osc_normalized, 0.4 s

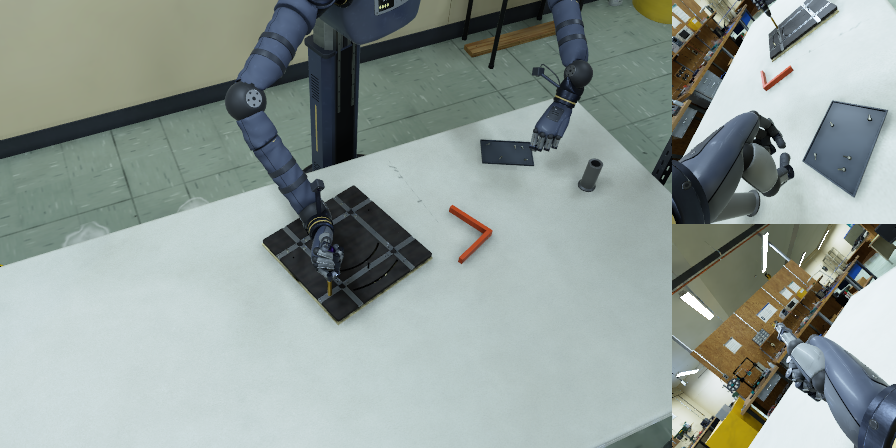R 595 -535 192, 97 22 11, 20 -96 18, 0, tips 65 96 80, 22 34 63, 6 30 59, -11 27 53, -27 39 71. L 555 187 73, 0 0 -100, -22 97 0, 0, tips 18 -36 107, 19 -59 108, 7 -43 74, -9 -40 66, -21 -39 59. Base. Camera 1246 -1119 1369, -49 41 -77, 64 77 0

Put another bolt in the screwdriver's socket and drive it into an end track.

[0.002, 0.004, -0.012, 0.000, 0.000, 0.000, 1.00, 0.000, 0.000, 0.000, 0.000, 0.000, 0.000, 0.000, 0.000, 0.000, 0.000, 0.000, 0.000, 0.000, 0.000, 0.000, 0.000, 0.000, 0.000, 0.000, 0.000, 0.000, 0.99, 0.000, 0.000, 0.000, 0.000, 0.000, 0.000, 0.000, 0.000, 0.000, 0.000, 0.000, 0.000, 0.000, 0.000, 0.000, 0.000, 0.000, 0.000]
